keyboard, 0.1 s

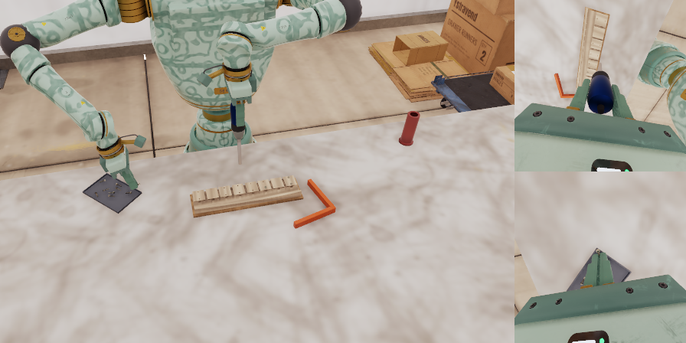R -356 906 903, 26 96 -5, 26 -12 -96, 2. L -47 686 933, 0 100 0, -23 0 97, 37. Base. Camera 1711, 0 69 73, 100 0 0

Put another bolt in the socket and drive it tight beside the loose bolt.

R> d14 r3 w4 e2 l5 x2 L> a10 r6 w4 x10
